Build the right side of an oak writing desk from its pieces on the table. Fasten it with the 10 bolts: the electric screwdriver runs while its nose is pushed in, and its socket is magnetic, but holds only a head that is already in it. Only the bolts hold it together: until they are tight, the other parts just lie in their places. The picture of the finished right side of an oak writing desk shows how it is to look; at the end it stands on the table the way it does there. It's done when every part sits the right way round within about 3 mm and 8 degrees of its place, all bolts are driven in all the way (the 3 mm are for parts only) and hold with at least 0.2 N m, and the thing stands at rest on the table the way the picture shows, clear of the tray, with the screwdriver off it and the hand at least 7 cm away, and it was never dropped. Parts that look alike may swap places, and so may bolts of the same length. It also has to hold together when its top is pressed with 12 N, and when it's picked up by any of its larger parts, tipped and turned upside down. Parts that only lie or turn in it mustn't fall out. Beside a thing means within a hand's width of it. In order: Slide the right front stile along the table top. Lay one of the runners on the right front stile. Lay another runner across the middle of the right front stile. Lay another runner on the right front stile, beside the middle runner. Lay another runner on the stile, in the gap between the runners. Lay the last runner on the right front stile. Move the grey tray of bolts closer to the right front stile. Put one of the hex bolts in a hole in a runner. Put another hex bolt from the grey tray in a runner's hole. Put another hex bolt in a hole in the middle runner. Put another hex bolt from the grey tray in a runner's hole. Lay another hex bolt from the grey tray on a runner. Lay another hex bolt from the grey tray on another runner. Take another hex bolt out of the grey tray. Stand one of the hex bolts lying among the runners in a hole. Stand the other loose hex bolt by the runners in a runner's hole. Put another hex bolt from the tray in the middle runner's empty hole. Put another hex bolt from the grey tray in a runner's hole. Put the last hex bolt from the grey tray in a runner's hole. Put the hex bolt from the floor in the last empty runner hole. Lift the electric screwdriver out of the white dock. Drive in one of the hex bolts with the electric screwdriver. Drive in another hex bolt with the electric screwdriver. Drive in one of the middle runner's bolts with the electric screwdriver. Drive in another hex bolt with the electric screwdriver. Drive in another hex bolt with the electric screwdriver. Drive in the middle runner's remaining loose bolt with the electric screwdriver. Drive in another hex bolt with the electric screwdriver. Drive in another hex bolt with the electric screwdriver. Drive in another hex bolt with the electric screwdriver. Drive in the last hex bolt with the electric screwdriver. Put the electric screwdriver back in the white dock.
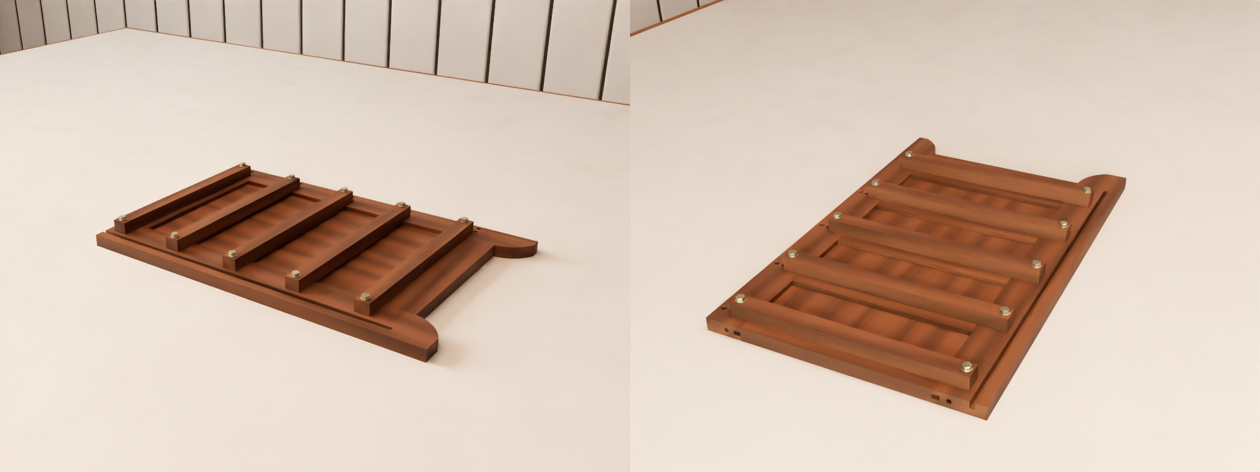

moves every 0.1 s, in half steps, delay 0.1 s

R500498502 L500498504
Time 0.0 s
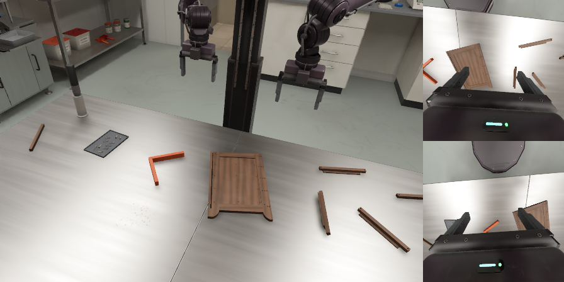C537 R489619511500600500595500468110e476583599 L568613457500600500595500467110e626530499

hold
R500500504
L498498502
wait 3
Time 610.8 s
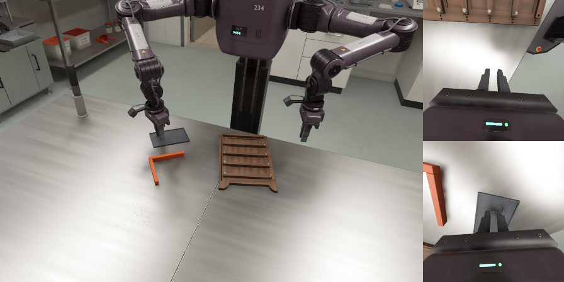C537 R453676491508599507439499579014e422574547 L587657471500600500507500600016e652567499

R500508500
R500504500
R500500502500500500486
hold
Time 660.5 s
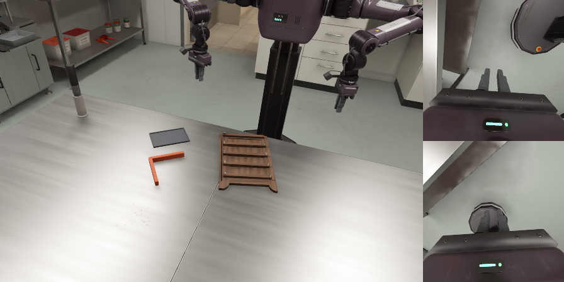C537 R488652577499600501434499575016e463570644 L638657526500600500507500600016e702568555

hold
hold
hold
hold
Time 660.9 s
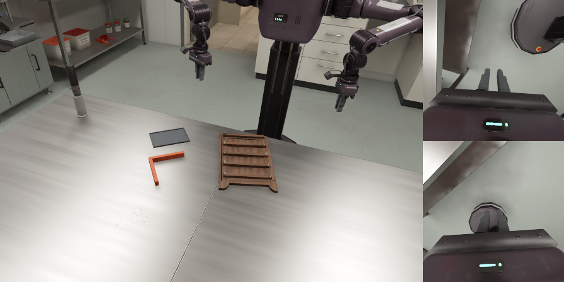C537 R488652577499600500434499575016e463570644 L638657527500600500507500600016e703568555

hold
hold
R502502502 L502502502
R500510502e500512496 L500510502e498510498
R500518502 L500518502
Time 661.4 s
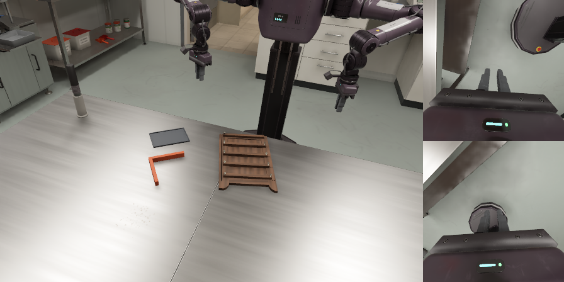C537 R488653577499600500434499575016e463570644 L638658527500600500507500600016e703568555

R500522500e500526496 L500522500e498526498
R502526500e500534496 L502528500e498534498
R502534502e500540498 L502534502e500540500
R500538502e500542498 L502538502e498542498
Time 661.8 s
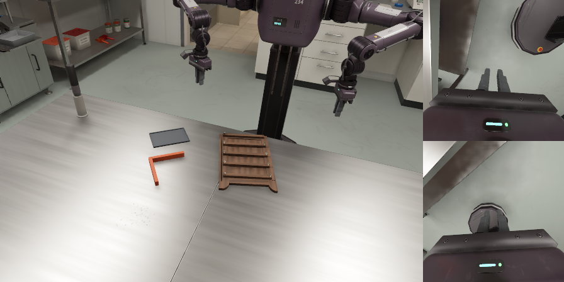C537 R488658577499600500434499575016e463575644 L638663527500600500507500600016e703573555

R500546502e500548496 L502546502e498548498
R500550502e499552496 L500550500e498552498
R502554500e499558496 L500554500e498558498
R502560502e499562496 L500558500e498562498
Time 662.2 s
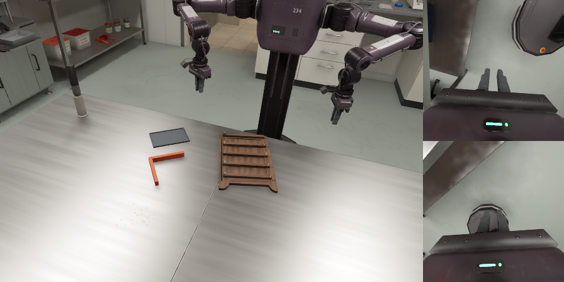C537 R488669577499600501434499575016e463585644 L638674527500600500507500600016e703583555

R502564502e498566498 L502564502e498566498
R500566500e498570498 L502568502e498568498
R500570502e498574498 L500570502e499572496
R500572502e496576498 L500572502e500576496
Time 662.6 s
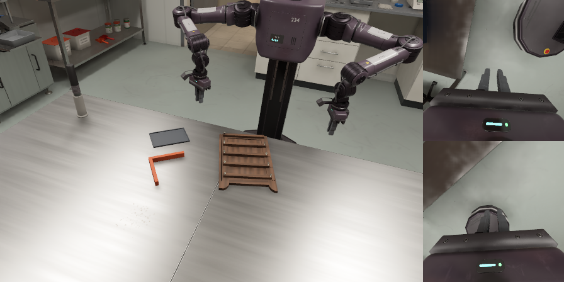C537 R488684577499600501434499575016e464599644 L638689527500600500507500600016e702598555

R502574502e494578497 L500574502e500578496
R502574502e493580495 L502576500e501578494
R500576502e491582495 L502576502e503580492
R500576502e489582495 L500574502e503580490
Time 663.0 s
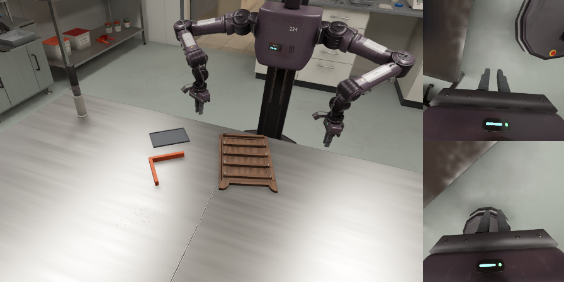C537 R488701577499600501434499575016e465616644 L638706527501600500507500600016e702614556

R502574500e485582494 L500574502e505582489
R502574500e483584494 L502574500e508582487
R500572502e479584493 L502572500e508580483
R500570502e475582493 L500570502e511580479
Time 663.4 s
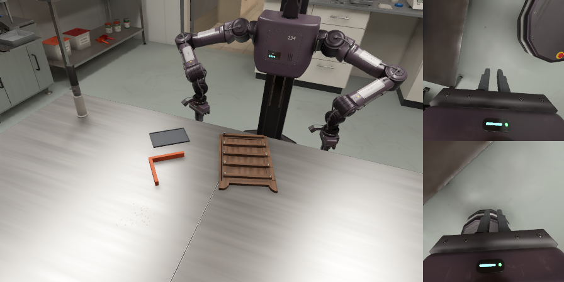C537 R488718577499600501434499575016e466632644 L638723527501600500507500600016e701631557

R500568502e473582493 L500568504e513580477
R500564502e469580492 L502564500e515580476
R500560502e465578492 L502560500e515578474
R502556502e463576489 L502556502e518574472
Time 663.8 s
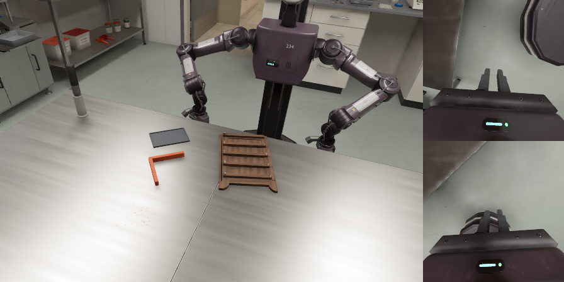C537 R488733577499600501434498575016e468647645 L638738527501600500507500600016e700645558

R502550502e461572491 L502550500e518570470
R500546502e459570491 L502548502e520566468
R500540502e459564491 L502542502e520562468
R500536502e459558489 L502534502e520556468
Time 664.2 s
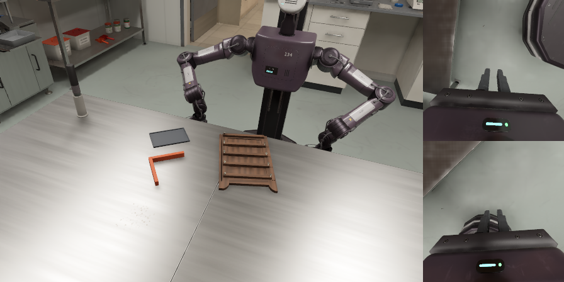C537 R488744577499600501434499575016e469658645 L638749527501600500507500600016e700657559

R500530502e459552489 L502528502e520550468
R500522502e461544491 L502524500e518542468
R500516502e463536491 L500516500e516534470
R500510502e467528492 L500510502e515526474
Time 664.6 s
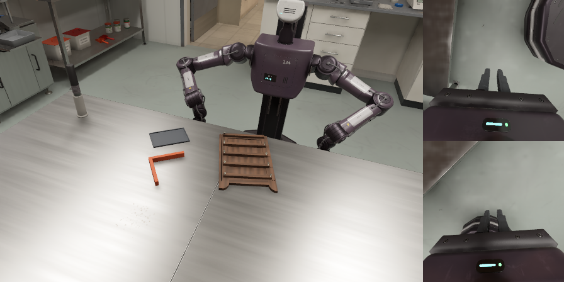C537 R488750577499600501434499575016e468666645 L638756527501600500507500600016e701664558

Re469520492 Le513518475
Re475514493 Le511512479
R502500502e475510493 Le509508479
Re475512493 Le509512479
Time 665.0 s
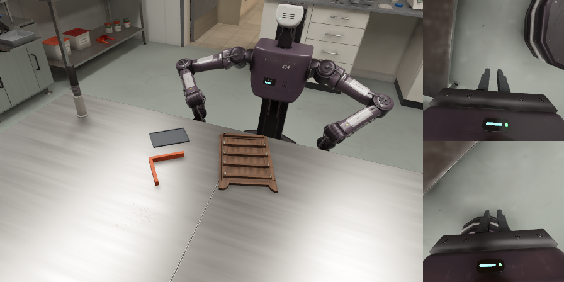C537 R488751577499600501434499575016e466668644 L638756527501600500507500600016e701666557

Re475512493 Le510512481
Re475512493 Le510510481
R500500502 L502500502
R500504502 L502504500
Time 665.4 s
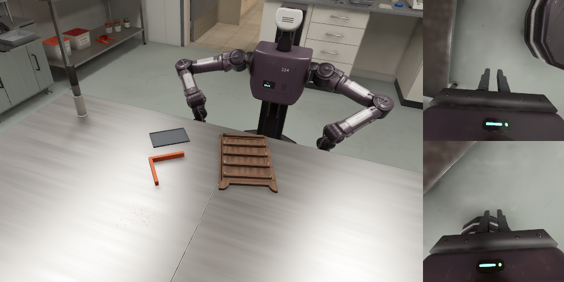C537 R488752577499600501434499575016e465669644 L638757527501600500507500600016e702667556

R500516500e500518498 L500516502e498518498
R500528500e500534496 L500528502e498532498
R500534500e500540498 L500534500e498540498
R500540500e500544498 L500540500e498544500
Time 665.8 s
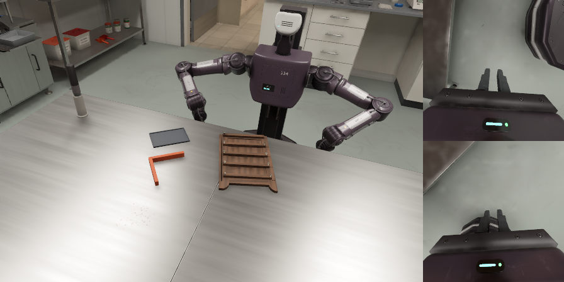C537 R488756577499600501434499575016e465672644 L638761527500600500507500600016e702670556

R500550500e500554498 L500550502e498552500
R502556500e500560498 L500556500e498558498
R502562502e498566498 L500564500e498566498
R500566502e498570498 L500566500e500570498
